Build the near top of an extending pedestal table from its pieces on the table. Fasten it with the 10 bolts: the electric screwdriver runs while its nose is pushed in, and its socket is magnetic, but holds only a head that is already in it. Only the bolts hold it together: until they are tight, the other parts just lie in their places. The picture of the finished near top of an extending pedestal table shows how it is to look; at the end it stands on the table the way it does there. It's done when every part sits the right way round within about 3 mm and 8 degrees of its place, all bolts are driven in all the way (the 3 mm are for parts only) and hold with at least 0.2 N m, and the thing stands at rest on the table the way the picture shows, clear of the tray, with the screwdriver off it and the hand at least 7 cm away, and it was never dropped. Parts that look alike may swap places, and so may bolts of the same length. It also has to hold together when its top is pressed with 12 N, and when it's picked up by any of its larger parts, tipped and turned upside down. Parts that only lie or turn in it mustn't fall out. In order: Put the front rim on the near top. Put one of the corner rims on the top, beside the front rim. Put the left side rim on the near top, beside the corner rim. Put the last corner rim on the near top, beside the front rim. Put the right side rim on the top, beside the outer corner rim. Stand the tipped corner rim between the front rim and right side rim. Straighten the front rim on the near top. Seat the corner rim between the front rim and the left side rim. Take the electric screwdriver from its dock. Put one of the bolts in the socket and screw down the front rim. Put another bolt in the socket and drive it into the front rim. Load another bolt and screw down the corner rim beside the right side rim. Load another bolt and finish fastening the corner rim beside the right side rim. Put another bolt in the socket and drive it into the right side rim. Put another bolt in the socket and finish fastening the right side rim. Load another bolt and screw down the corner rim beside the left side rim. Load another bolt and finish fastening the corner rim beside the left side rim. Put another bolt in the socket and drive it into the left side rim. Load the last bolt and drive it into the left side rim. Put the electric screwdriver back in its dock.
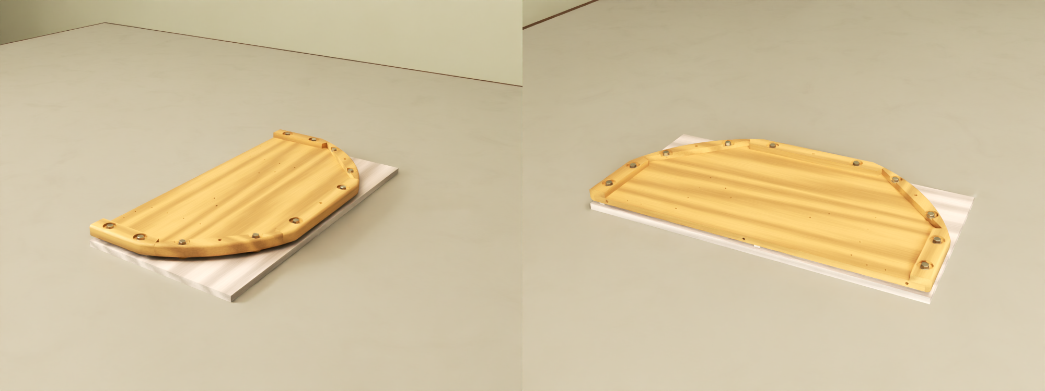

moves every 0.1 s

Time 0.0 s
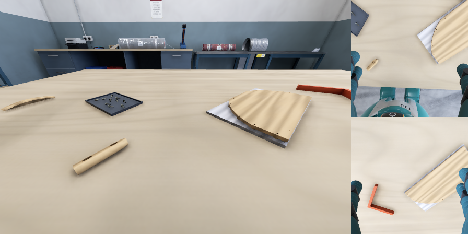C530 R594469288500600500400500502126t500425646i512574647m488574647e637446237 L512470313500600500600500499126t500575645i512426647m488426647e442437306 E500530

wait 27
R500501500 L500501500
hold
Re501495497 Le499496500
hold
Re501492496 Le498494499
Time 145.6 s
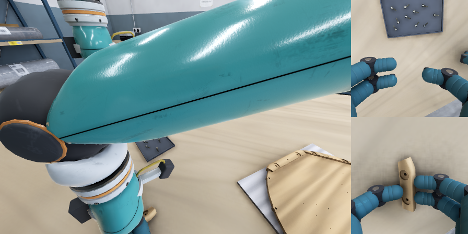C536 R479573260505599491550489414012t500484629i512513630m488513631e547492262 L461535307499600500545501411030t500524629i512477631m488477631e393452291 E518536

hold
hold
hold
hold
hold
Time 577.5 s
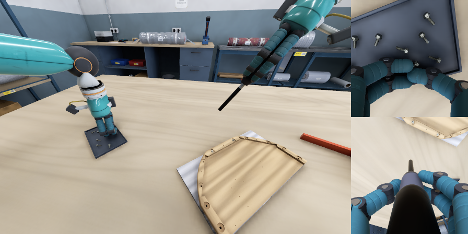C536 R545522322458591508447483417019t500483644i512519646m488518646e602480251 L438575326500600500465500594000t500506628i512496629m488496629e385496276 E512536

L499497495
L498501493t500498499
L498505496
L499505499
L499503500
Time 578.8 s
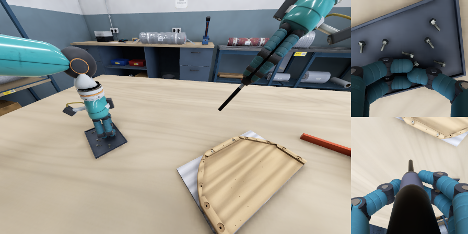C536 R545522322458591508447483417019t500483644i512519646m488518646e602480251 L437575324500600501465499594000t500506628i512495629m488496629e384496275 E512536

Lt500510502i500490502m500490502
Lt500508502i500492502m500491502
Lt500506502i500493502m500493502
L500503499t500505502m500494502
hold
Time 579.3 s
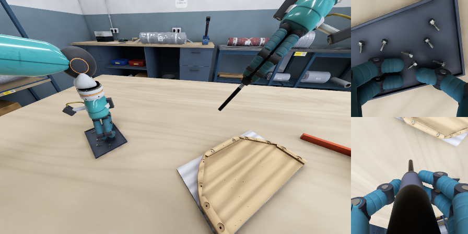C536 R545522322458591508447483417019t500483644i512519646m488518646e602480251 L437575324500600501465499594014t500516629i512485630m488485630e384496275 E512536

Li500497502
Lt500499501i500499501m500498501
Lt500496499i500501500m500502500
Lt500493498i500503499m500504499
Li500504499
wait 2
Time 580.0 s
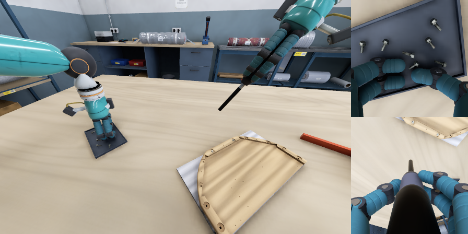C536 R545522322458591508447483417019t500483644i512519646m488518646e602480251 L437575324500600500465500594006t500510627i512488629m488488629e384496275 E512536

Lt500504502i500498502m500498502
L499498500t500505502
L500500500i500497503m500497503
hold
Li500499501m500499501
hold
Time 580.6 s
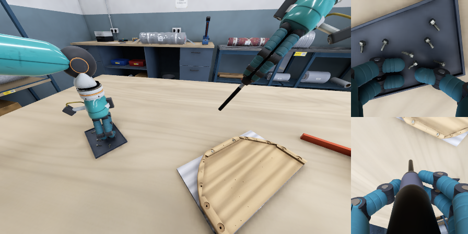C536 R545522322458591508447483417019t500483644i512519646m488518646e602480251 L437575324500600500465500594012t500515629i512486630m488486630e384496275 E512536

hold
hold
hold
Li500499501
Lm500498501
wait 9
Li500499502
hold
hold
hold
hold
Lm500498501
Li500498501
hold
hold
Lm500499501
hold
hold
Li500498502
Lm500500502
L500499499
L501495499t500499500i500499501m500501501
L502490500500498500500m500501500
L502485501500495500500i500502499m500502499
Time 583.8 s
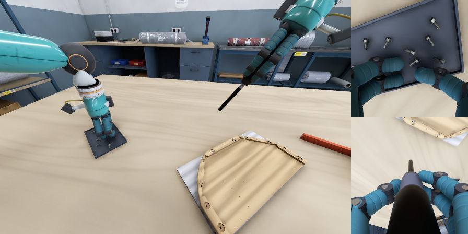C536 R545522322458591508447483417019t500483644i512519646m488518646e602480251 L438572324500600500464500593012t500515629i512485632m488486632e383495276 E512536

L503488500500494500500m500501499
L504493500500495500500
L502497500
hold
hold
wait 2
